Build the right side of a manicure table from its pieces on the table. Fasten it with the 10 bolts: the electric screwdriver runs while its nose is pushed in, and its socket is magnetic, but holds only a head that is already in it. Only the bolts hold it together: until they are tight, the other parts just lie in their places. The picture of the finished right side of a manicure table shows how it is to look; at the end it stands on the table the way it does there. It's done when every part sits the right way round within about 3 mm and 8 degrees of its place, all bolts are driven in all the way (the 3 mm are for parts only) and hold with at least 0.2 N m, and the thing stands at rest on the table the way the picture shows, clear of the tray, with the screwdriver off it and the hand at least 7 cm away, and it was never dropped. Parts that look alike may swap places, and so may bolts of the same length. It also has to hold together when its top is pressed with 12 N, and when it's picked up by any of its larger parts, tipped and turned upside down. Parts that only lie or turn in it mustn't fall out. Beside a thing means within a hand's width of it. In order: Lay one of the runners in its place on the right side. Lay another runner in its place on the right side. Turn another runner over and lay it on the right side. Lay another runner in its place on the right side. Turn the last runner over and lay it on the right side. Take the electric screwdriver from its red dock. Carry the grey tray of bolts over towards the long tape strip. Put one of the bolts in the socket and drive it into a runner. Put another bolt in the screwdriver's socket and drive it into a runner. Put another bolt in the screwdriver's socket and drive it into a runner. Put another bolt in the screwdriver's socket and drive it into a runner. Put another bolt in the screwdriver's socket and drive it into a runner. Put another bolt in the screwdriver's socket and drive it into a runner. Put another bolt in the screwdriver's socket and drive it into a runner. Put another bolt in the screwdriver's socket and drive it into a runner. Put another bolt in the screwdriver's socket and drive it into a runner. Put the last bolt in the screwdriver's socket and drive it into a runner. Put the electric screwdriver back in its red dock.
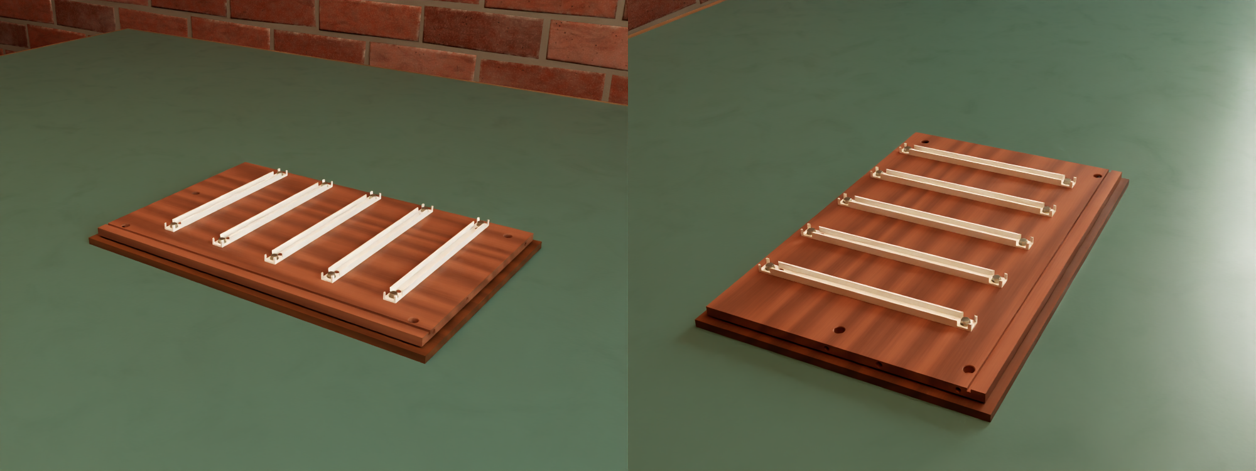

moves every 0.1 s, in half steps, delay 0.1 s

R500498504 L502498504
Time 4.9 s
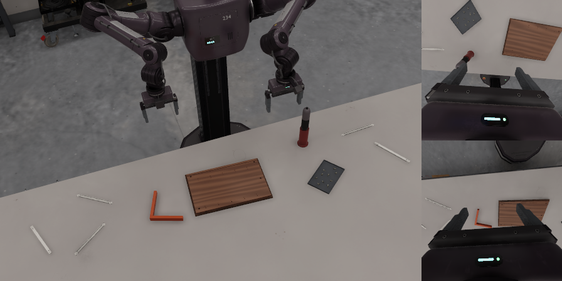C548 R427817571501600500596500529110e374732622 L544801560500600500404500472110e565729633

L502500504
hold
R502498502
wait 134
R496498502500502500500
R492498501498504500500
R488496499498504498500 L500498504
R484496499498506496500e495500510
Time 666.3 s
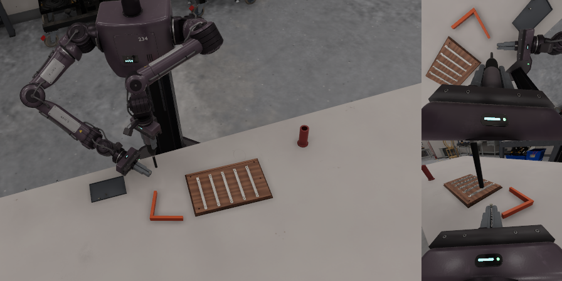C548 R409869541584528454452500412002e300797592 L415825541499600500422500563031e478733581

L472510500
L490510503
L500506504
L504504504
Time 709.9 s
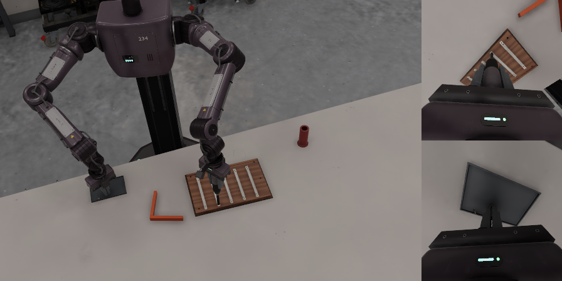C548 R361887533502600498576500565002e311789581 L478850511500600499422501562031e496755580

hold
hold
hold
hold
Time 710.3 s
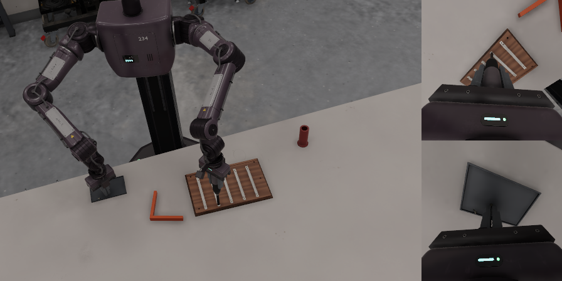C548 R361887533502600498576500565002e311789580 L478850511500600499422501562031e496755580

hold
hold
hold
R500496502
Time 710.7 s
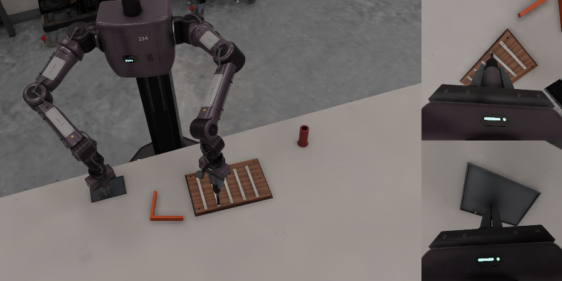C548 R361887533502600498576500565002e311789580 L478850511500600499422500562031e496755580

R500490502
R500480502 L498508502
R502470502500498498500
R504466502498490496500 L500510504
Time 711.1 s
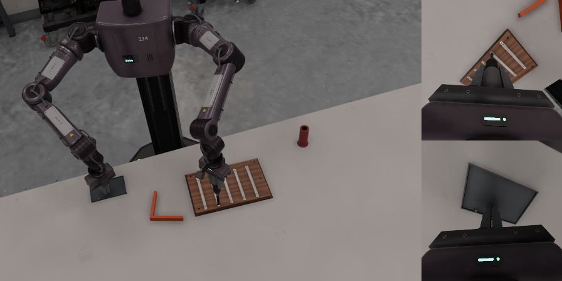C548 R361884533502600498576500565002e310789581 L478850511500600499422500562031e496755580

R508468503496478494500 L500512504
R515478507491462491500 L500512504
R523486508487448487500 L500512502
R527490508483440483500 L500514502
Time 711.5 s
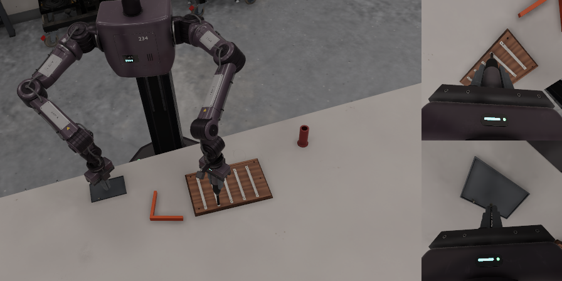C548 R364878534509599494559500581002e306786582 L478851511500600499422500562031e496755580

R529494508481436484500e471490518
R529494508477434486500
R531492508473434486500
R531494510469436488500
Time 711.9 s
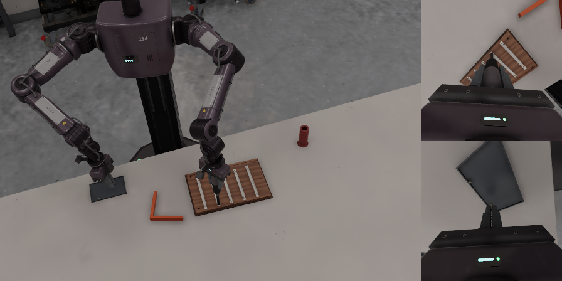C548 R370877535525596486514511598002e299784587 L478851511500600499422500562031e495756580

R529494510467436491500
R529492510465436491500
R527492510463438493500e482494520
R527490510459442493500
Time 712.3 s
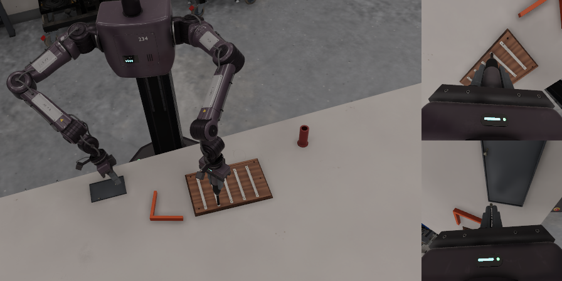C548 R377876537541589478468536588002e294784593 L478851511500600499422500562031e495756580

R529490510455442496500
R527492510454444498500
R527490508452446498500
R529490508450446498500
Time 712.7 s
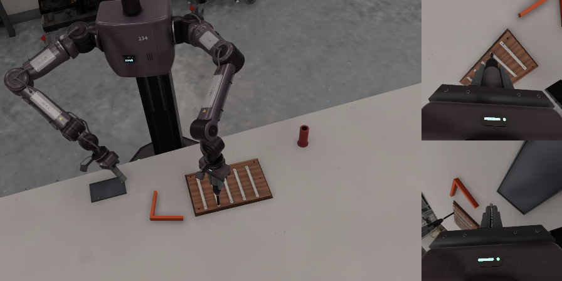C548 R383873539554578470438561549002e290784597 L478851511500600499422500562031e495756580

R529490508448450500500e497502506
R527492510446452502500
R527492510444454503500
R527492510442456503500
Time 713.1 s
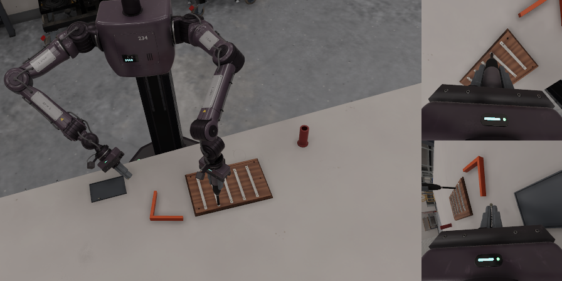C548 R389871541566565464429570495002e289784599 L478851511500600499422500562031e495756580

R527490508438460505500
R527492510438462505500
R527490510436464505500e511514489
R527490510434468507500
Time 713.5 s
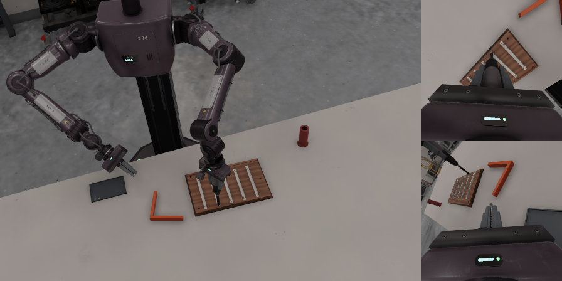C548 R395869543576550459436552444002e289788600 L478851511500600499422500562031e495756580

R527488508434472507500
R531492506440476507500
R536496501448482506500
R538500495462488505500
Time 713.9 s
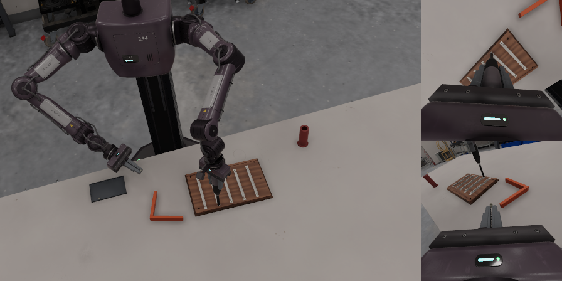C548 R401868544583533455448514416002e292792597 L478851511500600499422500562031e496756580

R539504491478494504500
R533504489490498503500
R521506492
R512504495500500500500
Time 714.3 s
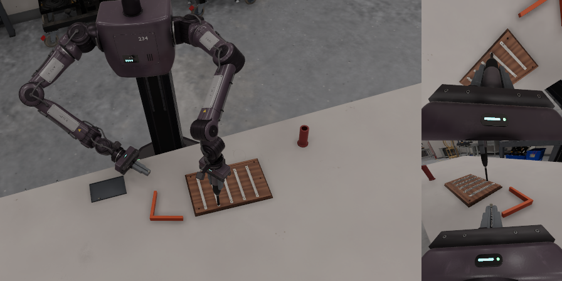C548 R409868542584529454452500412002e299797593 L478851511499600499422500562031e496756580

hold
hold
hold
hold
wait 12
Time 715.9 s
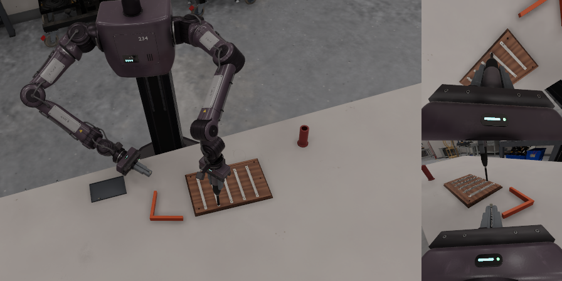C548 R410869542584529454452500412002e300798593 L478851511500600499422500562031e496756580

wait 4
L500508504
L496506504498500498500
L493504507496500494500
L487504509493500491500
L483504513493500485500
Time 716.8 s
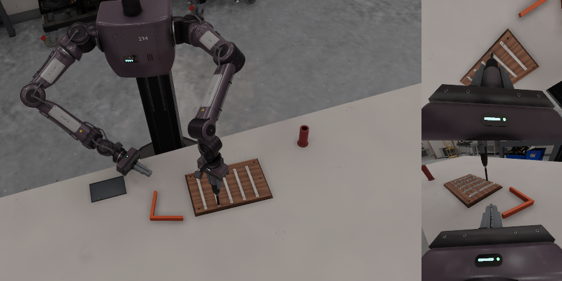C548 R410869542584529454452500412002e300798593 L477851511503600497422504562031e496755580

L477504514490500481500
L475508514490500479500
L473510514490500479500
L473510514488500477500
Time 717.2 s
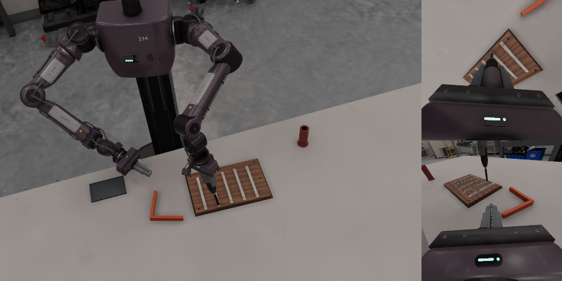C548 R410869542584529454452500412002e300798593 L471851513519598490424521561031e493753579

L475510514490500479500
L477510514490502481500
L481504514491502485500
L485494511495500490500
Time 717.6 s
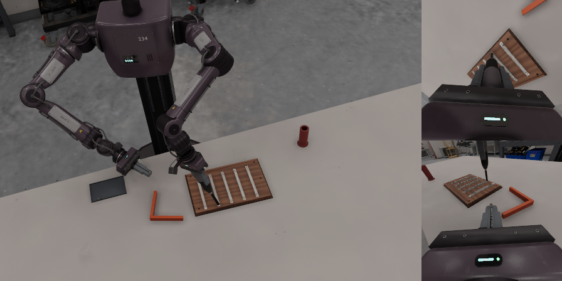C548 R410869541584529454452500412002e300798593 L466853516536592482430539559031e486753576

L483478509500500500500
R500498502 L475462514503500508500
L462450521507500515500e499464508
L448440526510500523500e497454512
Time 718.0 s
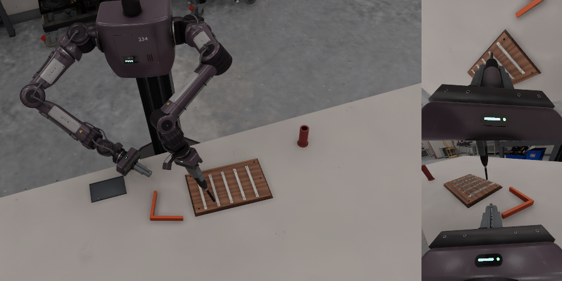C548 R410869541584529454452500412002e300798593 L461848518534593483429537559031e484751576

L438432529512500527500e499452516
L432430532515500531500e503460516
L431434536512500529500
L429442538510500527500e499470514
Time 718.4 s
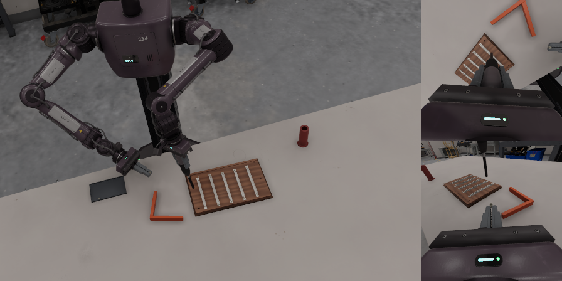C548 R410869541584529454452500412002e300797593 L446833524513599492423515562031e486741580

L425454538510500521500
L419464541507500513500e474484496
L413480541505500508500
L411490539
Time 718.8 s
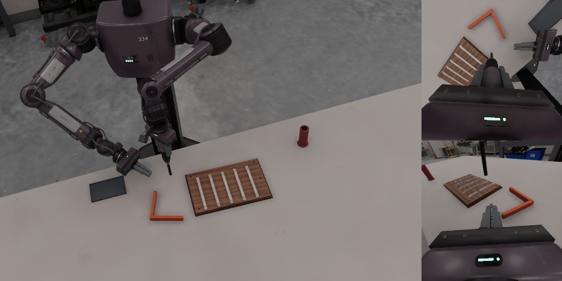C548 R410869541584529454452500412002e300797593 L429824533500600498422501563031e485735582

L419500537
L432504532
L452508524e463504491
L471510516
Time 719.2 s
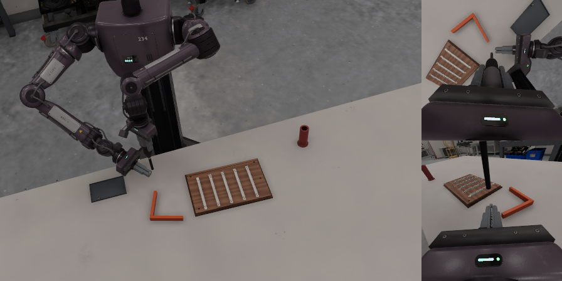C548 R409869541584528454452500412002e300797593 L412825540499600499422500563031e475736579

L487510509
L496508504
L502504502
hold
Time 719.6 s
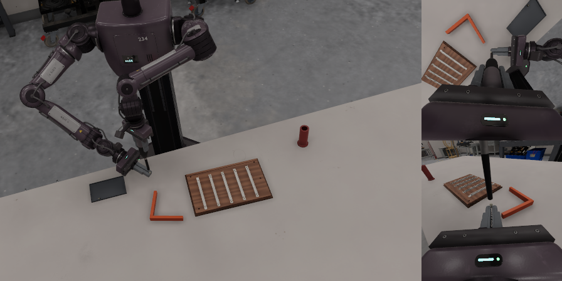C548 R410869541584529454452500412002e300798593 L409828541499600499422500563031e472737578

hold
L502498504
hold
L502498502
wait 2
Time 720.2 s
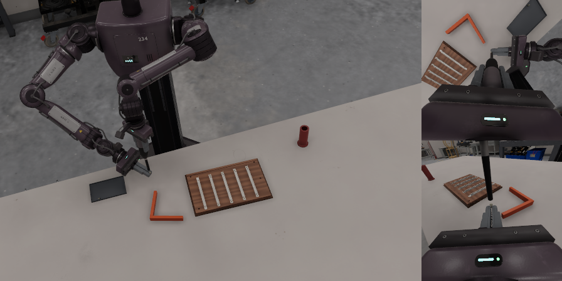C548 R410869541584529454452500412002e300798593 L409828541499600499422500563031e472737578

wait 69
L502498502
L502502502
L502506502
L504508502
L504508500
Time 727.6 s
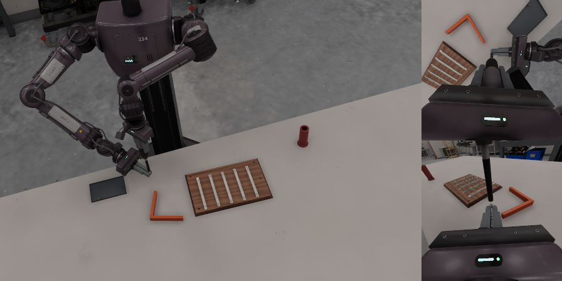C548 R410869541584529454452500412002e300798593 L409829541499600499422500563031e472738577

L502508502
L502504502
L502502504
hold
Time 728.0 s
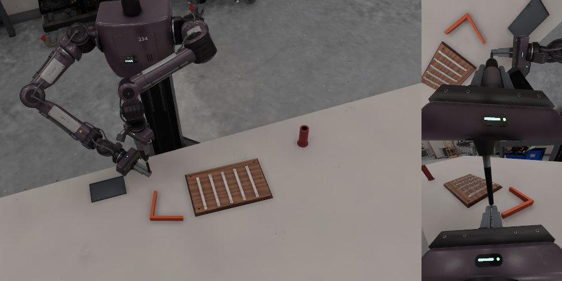C548 R410869541584529454452500412002e300798593 L409831541499600499422500563031e472739577

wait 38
L500496504
hold
hold
L502498504
hold
L504498502
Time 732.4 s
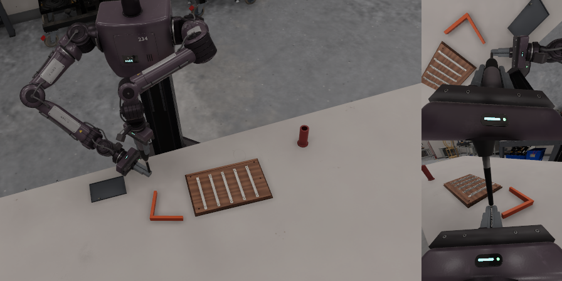C548 R410869541584529454452500412002e300798593 L409831541499600499422500563031e472739577

hold
L504498500
L502500502
L500500502498504500500
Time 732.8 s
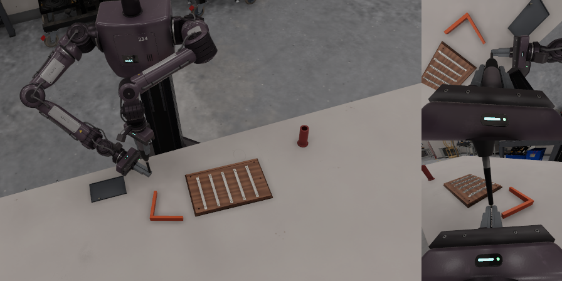C548 R410869541584529454452500412002e300798593 L410831541499600499422500563031e472739577

L500500504498514500500
L502498504500522500500
L502498504500526500500
L502498502500526500500
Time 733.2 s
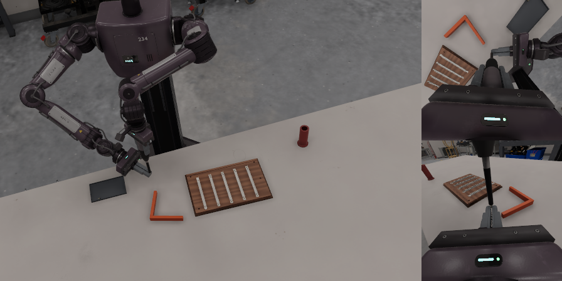C548 R410869541584529454452501412002e300798593 L410832541499600499428500570031e472739577

L502498504498528500500e492490503
L502500504498528500500
L500500504500526500500
L502498502500526500500
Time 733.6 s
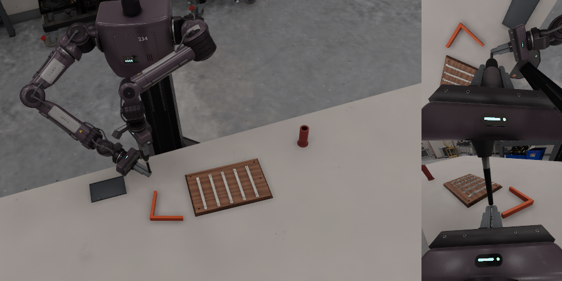C548 R410869541584529454452500412002e300797593 L410832541499600499445500584031e472737578

L502498502500526500500
R500498502 L502498502500526500500
L502498502500526500500
L502496502500526500500
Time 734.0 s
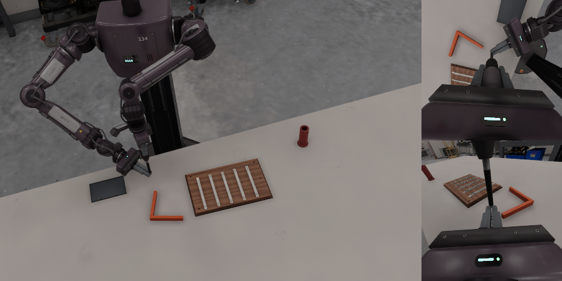C548 R410869541584529454452500412002e300797593 L409832541499600499463500593031e471736578

L502496504498526500500
L500498504498528500500e490490503
L500498502500528500500
L500496502500526500500
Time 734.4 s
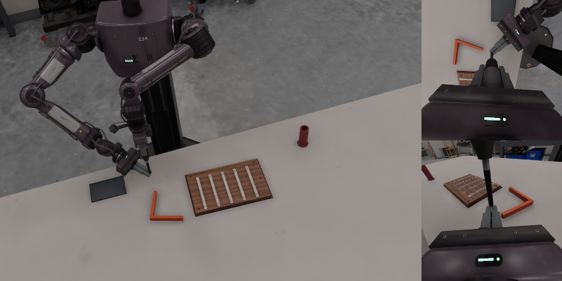C548 R409869541584529454452500412002e300797593 L409832541498600499483500599031e470734579

L502498504498526500500
L502498504498526500500
L504496502500526500500
L502496502500528500500
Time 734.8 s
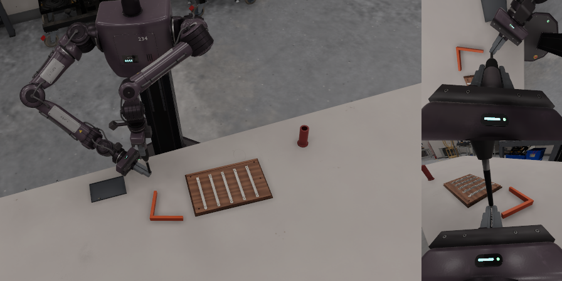C548 R409869541584529454452500412002e300797593 L409832541498600499504501600031e470733579

L502496502500526500500
L502496504498518500500
L502496504498496500500
L502498502500482500500e494502498
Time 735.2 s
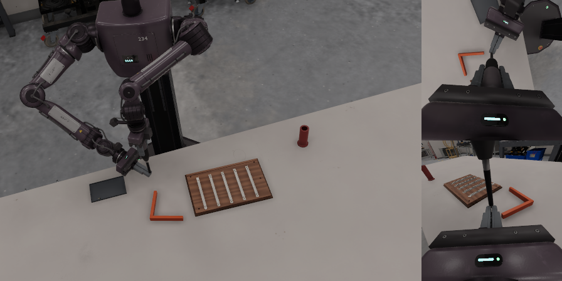C548 R409869541584528454452500412002e300797593 L409832541498600500522501597031e469732580

L502498502500492500500
L502496502500506500500
hold
hold
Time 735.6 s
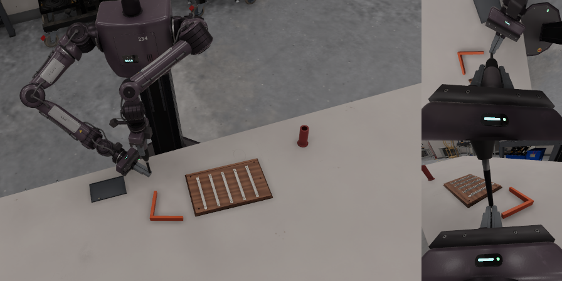C548 R410869541584528454452500412002e300797593 L409832541498600500518500598031e469731580

hold
hold
hold
hold
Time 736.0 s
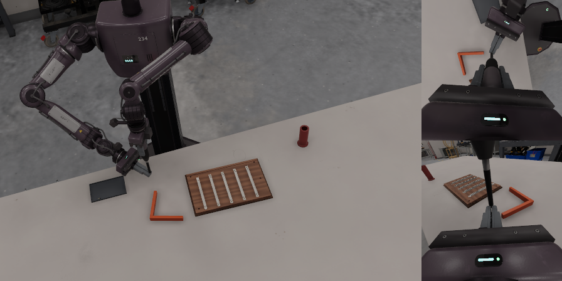C548 R409869541584528454452500412002e300797593 L409832541498600500518500598031e469731580

hold
hold
hold
hold
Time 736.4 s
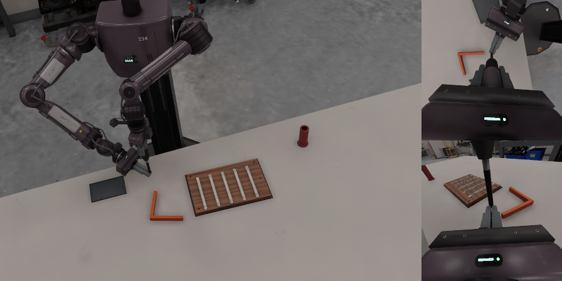C548 R409869541584528454452500412002e300797593 L409832541498600500518500598031e469731580

hold
hold
hold
hold
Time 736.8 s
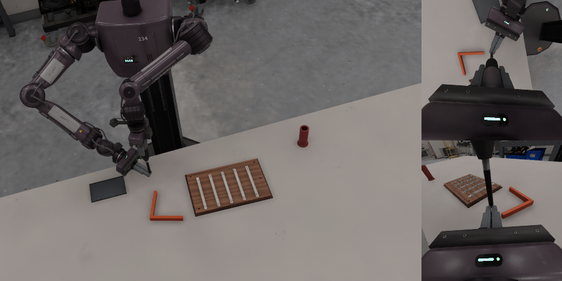C548 R409869541584528454452500412002e300797593 L409832541498600500518500598031e469731580

hold
hold
hold
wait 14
R502500502498500500514
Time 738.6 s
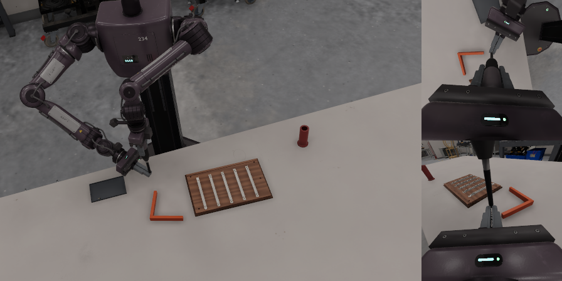C548 R410869541584528454452500412002e300797593 L409832541498600500518500598031e469731580

R502500502498500500512
hold
R500498502
hold
